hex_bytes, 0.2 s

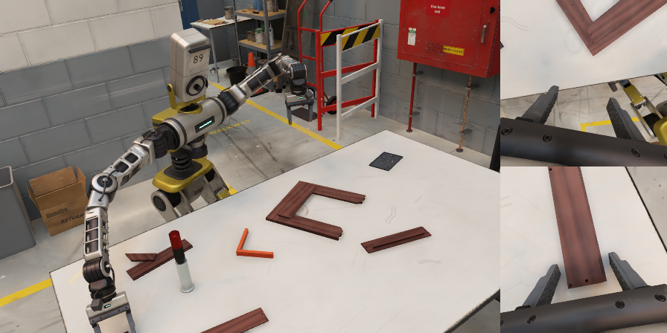R -480 966 797, 21 87 -45, -90 0 -43, 76. L 137 700 1621, 0 100 0, -99 0 -15, 76. Base. Camera 982, -5 49 87, 99 11 0

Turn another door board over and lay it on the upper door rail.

7FF8008048077FE802AB98008008008008008004F2800800800
